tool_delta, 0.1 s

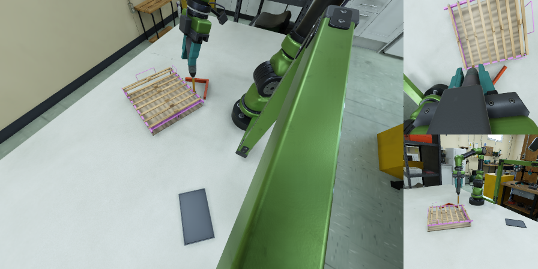R -46 295 469, -27 95 -18, -55 0 84, 35. Camera 528, 0 88 47, 100 0 0

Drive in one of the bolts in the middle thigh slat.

R497501499500500500465
